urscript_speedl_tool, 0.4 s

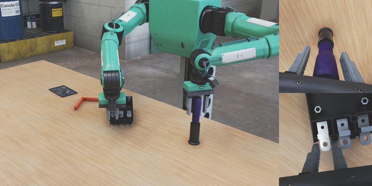R -108 659 1395, -1 93 36, 100 0 5, 23. L 233 575 1275, 0 100 0, -96 0 -29, 58. Camera 1479, 0 37 93, 100 -1 0

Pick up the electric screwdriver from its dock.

speedl(in_tool([0.012, -0.002, -0.046, 0.00, 0.00, 0.00]), a=5) # right
rq_move(227) # right
speedl(in_tool([0.001, -0.001, 0.028, 0.00, 0.00, 0.00]), a=5) # left
rq_move(213) # left
